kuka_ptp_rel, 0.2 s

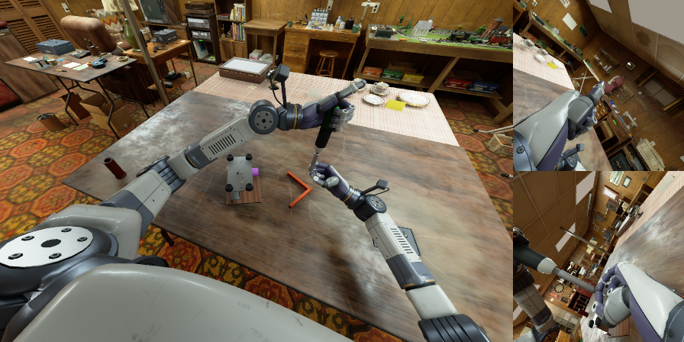R joints 28 23 -40 77 141 -46 -6, 545 13 193, -36 91 21, 93 37 0, 0, tips 17 41 106, 19 55 108, 6 45 63, -10 43 57, -22 42 51. L joints 51 31 -45 109 83 -31 68, 529 -60 420, -26 -97 -4, -96 26 -5, 0, tips 65 -95 79, 22 -35 63, 5 -32 65, -11 -31 65, -28 -42 73. Torso joints 701. Base. Head 22 49. Camera 122 29 649, 60 24 -76, 37 -93 0

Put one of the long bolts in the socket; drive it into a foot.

R: PTP_REL {A1 -0.02, A2 -0.02, A3 -0.04, A4 0.13, A5 -0.06, A6 0.13, A7 0.06}
